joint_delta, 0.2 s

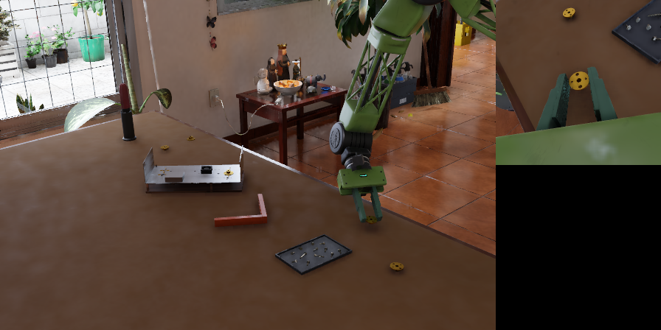R joints 9 57 104 42 69 15, 741 47 28, -45 70 -56, 84 54 0, 28. Torso joints 632. Base. Camera 427 1304 725, 42 -82 -39, -90 -44 -4

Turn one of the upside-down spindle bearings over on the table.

R489466528490410521499 B500500500
